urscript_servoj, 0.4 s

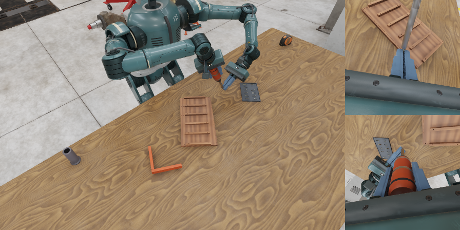R joints 110 27 -96 98 -62 65 -77, 439 21 255, 0 47 -88, -57 -72 -38, 36. L joints 78 58 -92 105 -50 46 -66, 437 104 120, -1 -81 -58, -100 0 0, 2. Torso joints 319. Base. Camera 920 -545 851, -54 36 -76, 62 78 -7
servoj([1.9120, 0.4720, -1.6681, 1.7081, -1.0841, 1.1331, -1.3416]) # right
rq_move(170) # right
servoj([1.3663, 1.0099, -1.6069, 1.8384, -0.8743, 0.8009, -1.1542]) # left
rq_move(251) # left
set_torso([0.319])
set_base([0.000, 0.000, 0.0000])

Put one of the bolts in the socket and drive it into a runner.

servoj([1.9107, 0.4713, -1.6687, 1.7099, -1.0837, 1.1305, -1.3414]) # right
rq_move(255) # right
servoj([1.3644, 1.0074, -1.6006, 1.8286, -0.8655, 0.8064, -1.1620]) # left
rq_move(255) # left
